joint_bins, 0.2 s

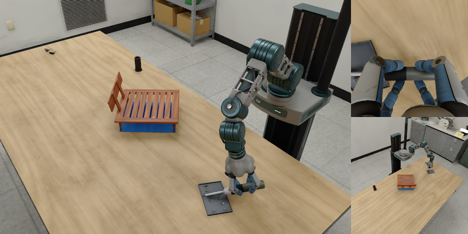R joints -35 28 44 96 -21 44 -74, 573 235 813, -13 25 -96, -7 96 26, 42, tips 0 -31 156, 31 0 157, 0 30 157, -30 0 156. Torso joints 584. Base. Camera 1289 658 1746, -52 -60 -61, -75 66 0

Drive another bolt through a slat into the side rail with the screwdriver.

120 139 129 126 126 128 126 43 128 128 128 128 128 128 128 128 128 128 128 129 127 128 128 128
